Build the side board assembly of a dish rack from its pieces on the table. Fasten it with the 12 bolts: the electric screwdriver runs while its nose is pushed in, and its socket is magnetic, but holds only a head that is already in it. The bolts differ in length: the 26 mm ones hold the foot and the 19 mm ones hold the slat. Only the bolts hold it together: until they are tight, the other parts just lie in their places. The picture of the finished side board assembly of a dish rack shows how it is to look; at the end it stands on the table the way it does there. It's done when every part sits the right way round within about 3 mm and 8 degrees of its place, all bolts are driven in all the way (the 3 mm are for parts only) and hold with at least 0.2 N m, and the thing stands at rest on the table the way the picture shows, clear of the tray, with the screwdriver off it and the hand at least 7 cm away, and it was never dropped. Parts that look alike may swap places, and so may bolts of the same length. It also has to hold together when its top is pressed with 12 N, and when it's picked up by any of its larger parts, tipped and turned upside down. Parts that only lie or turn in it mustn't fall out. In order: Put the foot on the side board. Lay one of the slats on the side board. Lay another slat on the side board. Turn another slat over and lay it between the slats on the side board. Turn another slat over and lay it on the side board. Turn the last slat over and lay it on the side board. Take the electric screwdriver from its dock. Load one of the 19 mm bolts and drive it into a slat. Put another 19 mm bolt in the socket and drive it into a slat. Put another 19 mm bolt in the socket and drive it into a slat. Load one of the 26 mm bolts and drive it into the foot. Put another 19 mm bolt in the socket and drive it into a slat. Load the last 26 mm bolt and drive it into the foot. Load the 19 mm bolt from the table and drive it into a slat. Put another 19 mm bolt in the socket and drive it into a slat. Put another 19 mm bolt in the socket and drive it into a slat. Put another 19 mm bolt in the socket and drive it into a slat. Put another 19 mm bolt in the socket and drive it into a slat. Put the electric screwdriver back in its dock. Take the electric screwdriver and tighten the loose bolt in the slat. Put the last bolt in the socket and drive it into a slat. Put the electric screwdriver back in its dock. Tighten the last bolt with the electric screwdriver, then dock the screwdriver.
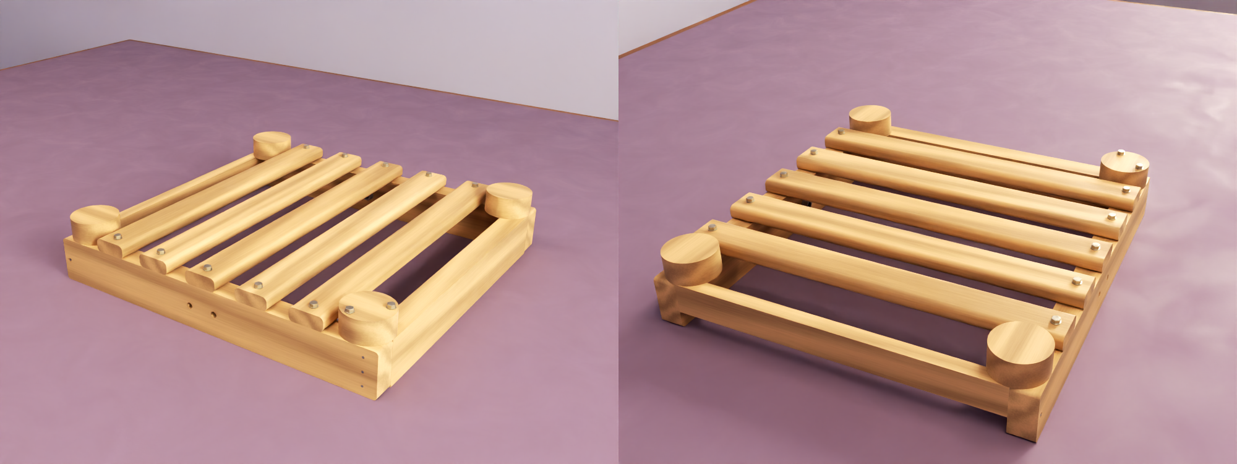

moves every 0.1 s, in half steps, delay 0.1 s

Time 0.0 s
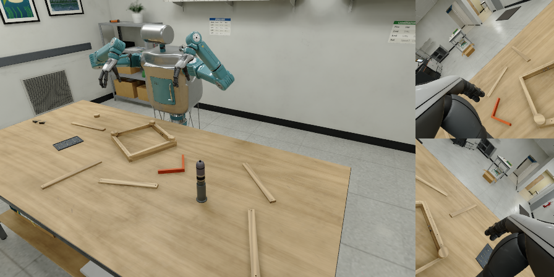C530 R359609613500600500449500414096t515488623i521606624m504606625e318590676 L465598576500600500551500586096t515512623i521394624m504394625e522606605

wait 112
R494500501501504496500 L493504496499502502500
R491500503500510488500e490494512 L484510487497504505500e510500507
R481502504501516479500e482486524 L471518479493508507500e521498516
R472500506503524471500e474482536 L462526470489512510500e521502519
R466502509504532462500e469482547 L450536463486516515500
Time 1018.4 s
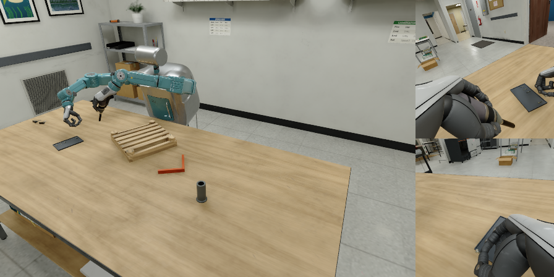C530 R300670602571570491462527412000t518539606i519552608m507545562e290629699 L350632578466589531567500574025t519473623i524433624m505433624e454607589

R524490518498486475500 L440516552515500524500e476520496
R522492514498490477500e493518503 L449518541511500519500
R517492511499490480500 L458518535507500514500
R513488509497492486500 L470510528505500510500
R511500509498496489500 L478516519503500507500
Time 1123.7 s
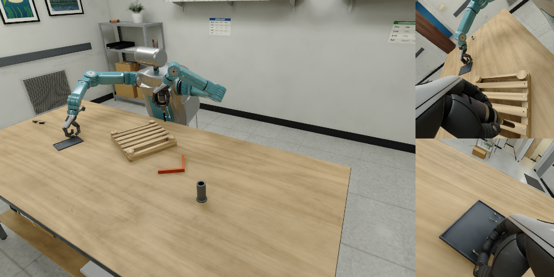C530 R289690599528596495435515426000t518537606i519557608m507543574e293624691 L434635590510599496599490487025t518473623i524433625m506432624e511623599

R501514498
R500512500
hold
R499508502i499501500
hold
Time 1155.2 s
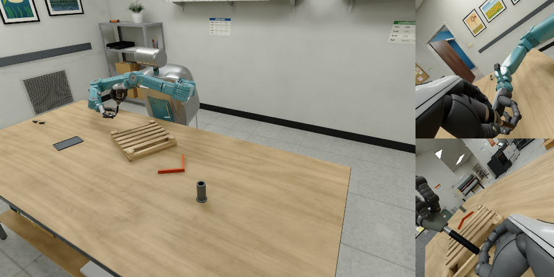C530 R351665629599516500497520402000t517540606i519553608m507545563e288647723 L360638624472595517594531484025t517473623i523433624m505433623e462616585

L500500500476562515500
L499498502476562515500
L499498502476562515500e459528504
L500498500483546511500
L503494499492522505500
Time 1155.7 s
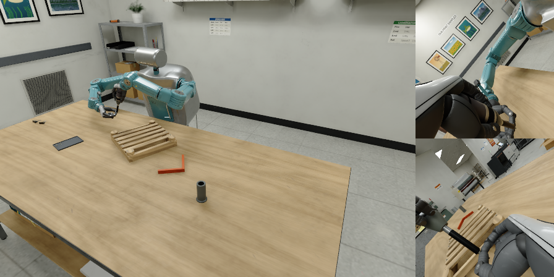C530 R351665629599516500497520402000t518540606i519553608m507545563e288647723 L360638623468594512567531433025t518473623i523433624m505433623e454627584

L504492498
L504486498
L507480497
L509476497
L508474495
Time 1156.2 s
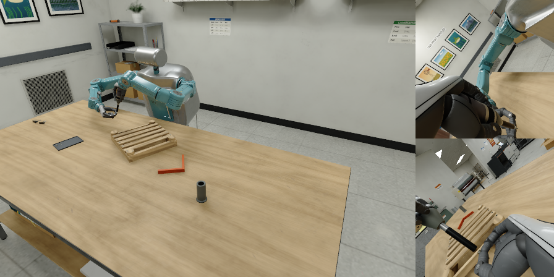C530 R351665629599516500497520402000t518540606i519553608m507545563e288646723 L361636623468594512560530426025t518473623i523433624m505433623e453626585

L504474498
L501480498
hold
hold
hold
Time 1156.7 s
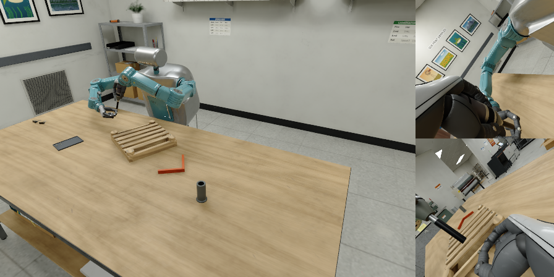C530 R351665629599516500497520402000t518540606i519553608m507545563e288646723 L362631622467594512560530426025t518473623i523433624m505433623e452624585

hold
hold
hold
hold
hold
Ri500495497
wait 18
Ri501495497
hold
hold
hold
hold
hold
hold
hold
hold
hold
hold
hold
Lt501470488
hold
hold
hold
hold
hold
hold
Li498518493
hold
Lm501515494
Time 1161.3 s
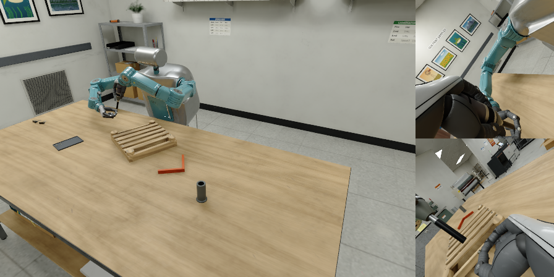C530 R351665629599516500497520402000t518540606i519553608m507545563e288646723 L362631622467594512560530426025t518473623i523433624m505433623e452624585

hold
hold
hold
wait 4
L499502502
L501510503
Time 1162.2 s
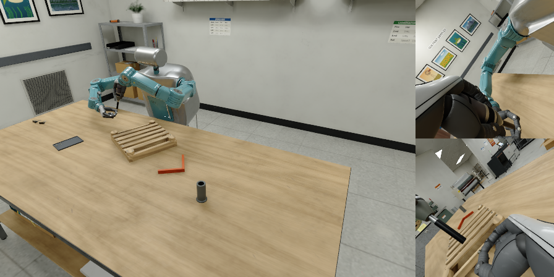C530 R351665629599516500497520402000t518540606i519553608m507545563e288646723 L362631622467594512560530426025t518473623i523433624m505433623e452624585

L499516504
L498518503
L498518503
L498516503
L498510503t502470488
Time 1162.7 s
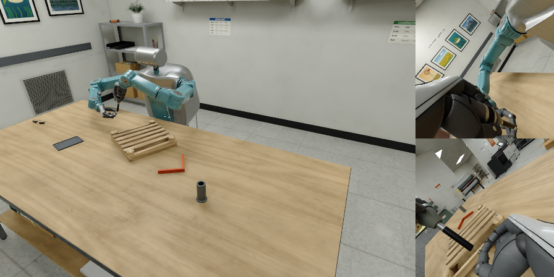C530 R351665629599516500497520402000t518540606i519553608m507545563e288646723 L361636623468594512560530426025t518473623i523433624m505433623e453627585

L495508504e502498501
L495506504
hold
L500502500t501470488
hold
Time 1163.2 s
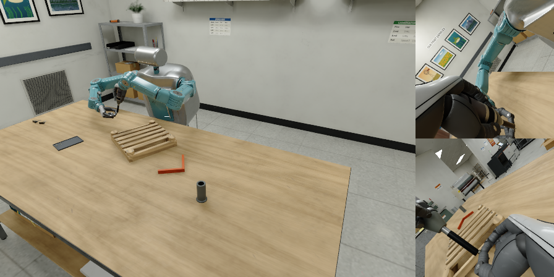C530 R351665629599516500497520402000t518540606i519553608m507545563e288646723 L360638624467594512560530426025t518473623i523433624m506433623e453627585

Rt501503499 L500500500
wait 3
Ri501495496
hold
L500500500497504501500
L500500500490524505500
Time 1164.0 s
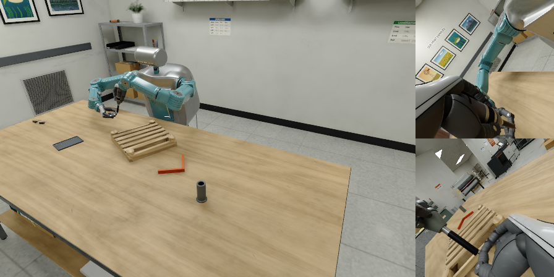C530 R351665629599516500497520402000t518540606i519553608m507545563e288646723 L360638624467594512560530426025t518473623i523433624m506433623e453627585

L500500500481546511500
L499500502477558514500
L501498503474562514500
L501500503474562514500e451490516
L502500501477558514500
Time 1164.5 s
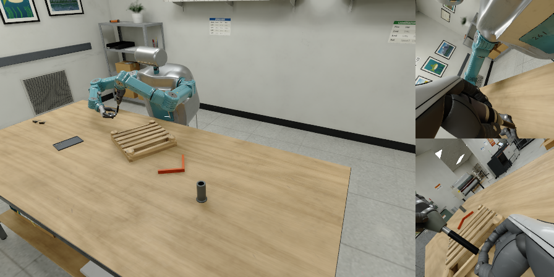C530 R351665629599516500497520402000t518540606i519552608m507545563e288646723 L360638623463592511524520405025t518473623i523433624m506433623e443629587

L501500498486536507500
L498498499494510501500
Rt501504498 L498498499509478494500
L497498501519452489500
L497500501523442486500e547506483
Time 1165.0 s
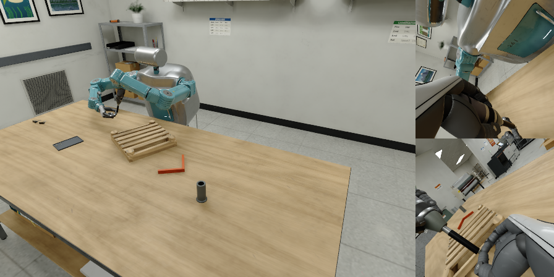C530 R351665629599516500497520402000t518540606i519553608m507545563e288646723 L360638623461592511503513401025t518473623i523433624m506433623e438628589

Ri501495497 L499500502523440486500
L499500502525440488500i498517494
L501500503525440488500e551490488
L502502501526440486500
L503502499526438486500
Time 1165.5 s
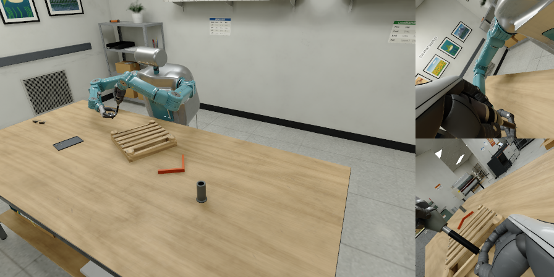C530 R351665629599516500497520402000t518540606i519553608m507545563e288646723 L360638624467594511556529423025t518473623i523433624m506433623e451628585

L501500498526440486500
L498500499523440486500
L497500498524440485500e529450507
L498500499523442486500
L499500502514464493500
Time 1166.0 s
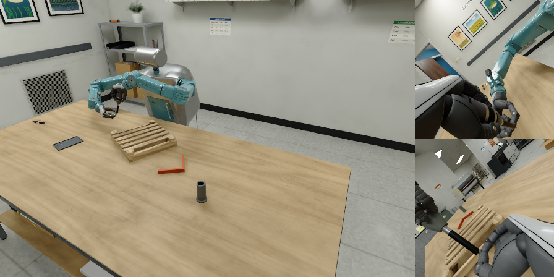C530 R351665629599516500497520402000t517540606i519553608m507545563e288646723 L360638623471595515590532472025t518473623i523433624m506433623e461619585

L499502502504490498500
L499500502492522505500
L501500503481548511500
L502500501477560514500
L500500500477562514500
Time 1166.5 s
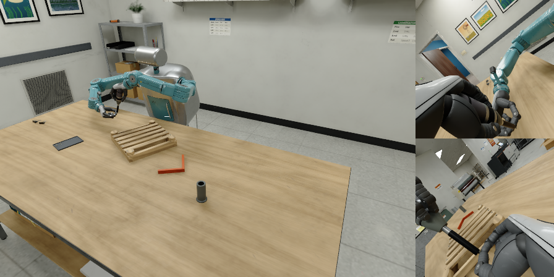C530 R351665629599516500497520402000t517540606i519553608m507545563e288646723 L360638624471594515590532471025t518473623i523433624m506433623e461619585

L499500502475562512500
L501500503477558514500
L502500501485538509500e477512502
L503496499
L503492499
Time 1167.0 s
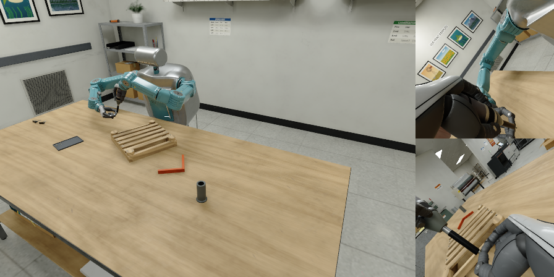C530 R351665629599516500497520402000t517540606i519553608m507545563e288646723 L360638623467594512561531427025t518473623i523433624m506433623e453627585

L503486499
L506480499
L509476497
L508472495
L505472496
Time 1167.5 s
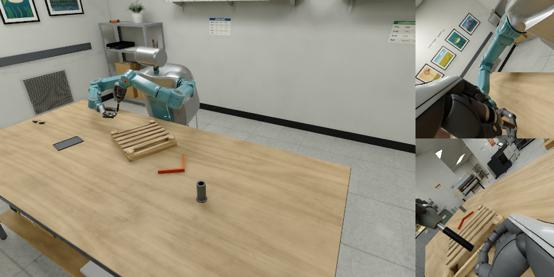C530 R351665629599516500497520402000t518540607i519552608m507545563e288646723 L362635623467594512560530426025t518473623i523433624m506433623e453625585

L501482498
hold
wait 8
Rt500504498
R498500499 L503496499
R494500498502500504500 L504492498
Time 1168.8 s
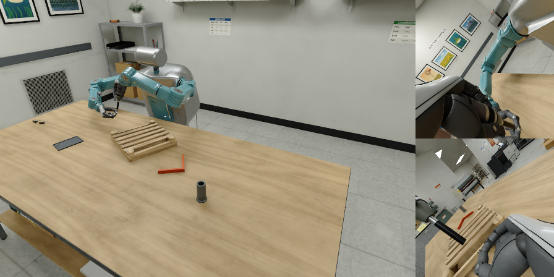C530 R351665629599516500497520402000t518540607i519552608m507545563e288646723 L362631622467594512560530426025t518473623i523433624m506433623e453624585

R489500495503500507500 L507488493501498498500
R482500491503502509500 L514486485502494497500
R477502487506502513500 L523484477502488494500
R471500486506504516500 L532484466501482491500e539480499
R463500483507504519500 L542486454503476488500
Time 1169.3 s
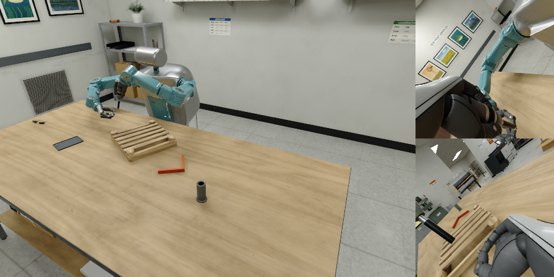C530 R347666627597523500494523403000t518540607i519552608m507545563e288644722 L365629619469594511564530429025t518473623i523433624m506433623e456622585

R458504480509506523500 L552490443504468483500
R453506474511506527500 L557498435503464481500
R447506472512508529500 L559502431502460482500e566482505
R440506471511510531500 L560510430500458481500
R435510467511512534500 L562512431500456481500
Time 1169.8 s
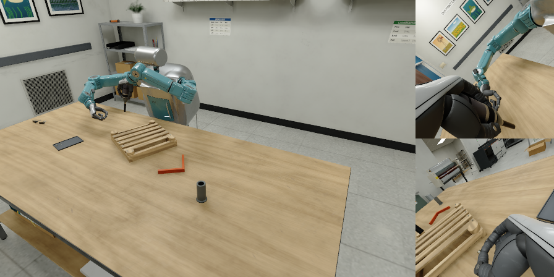C530 R335667621590543497483529406000t518540606i519552608m507545563e287638718 L379628604480598506585520452025t518473623i523433624m506433623e471618585

R430516464514512538500 L561516432499458480500
R427520462514514540500 L556516436498460482500
R427522462513516542500 L546516444497466486500
R430520464511516541500 L537514455498472489500e529492510
R435520467511514538500 L526512467498480492500
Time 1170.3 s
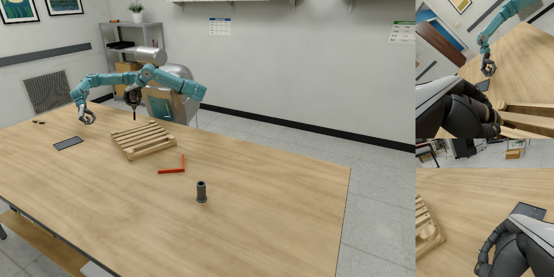C530 R316673611570571495462531413000t518540606i519552608m507545563e288631709 L395632586494600501599506487025t518473623i523433624m506433623e484617587

R440518471509514534500 L519506479497486493500
R447522472508512532500 L512506486499492494500
R452520475507512529500 L504500493499496497500
R459520478505512525500
R464516481503510521500
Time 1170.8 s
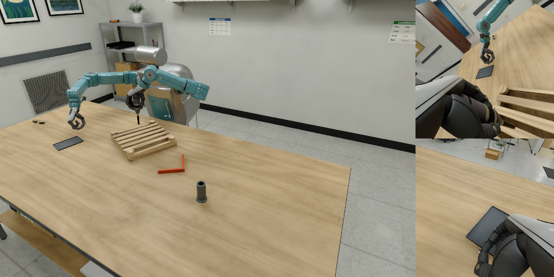C530 R299679604545589495444524421000t518540606i519552608m507545563e291627699 L399635580500600500600500499025t518473623i523433624m506433623e488616588

R470514483502508518500
R475510486502506516500
R482508491501506513500
R486508493502504508500
R492506495501502506500
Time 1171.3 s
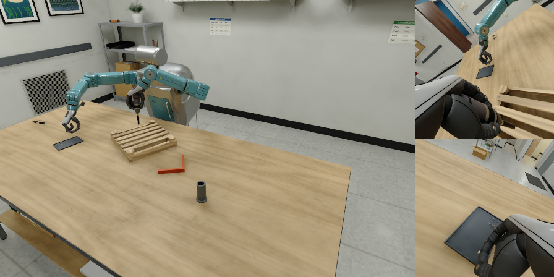C530 R291682599530595494435516426000t518540606i519552608m507545563e292626694 L399635580500600500600500499025t518473623i523433624m506433623e488616589

R497504498
hold
hold
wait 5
R500508500
R500516500
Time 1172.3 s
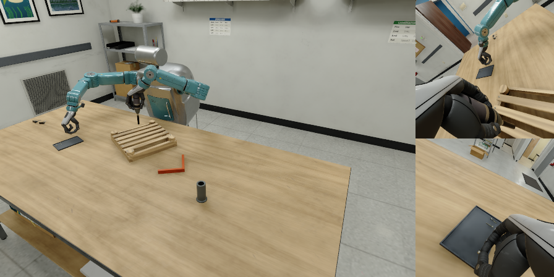C530 R290683599528596495434515427000t518540606i519552608m507545563e293626693 L399635580500600500600500499025t518473623i523433624m506433623e488616589

R500526500
R501532498
R501530498
R500522500i501496497
R499514502t500501499i500498499
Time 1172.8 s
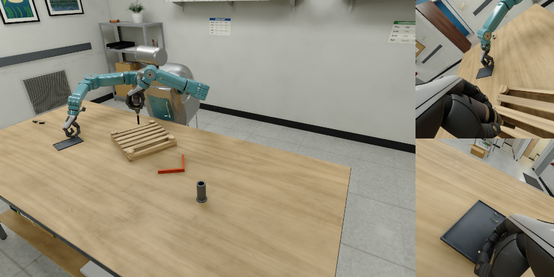C530 R290690598528596495434515427000t518540606i519552608m507545563e293629692 L399635580500600500600500499025t518473623i523433624m506433623e488616589

R500508500t500499500i500501500
hold
Rt500498500i500502500
R500498500t500495500i499506500m500499503
R500494500t500496500m500499507
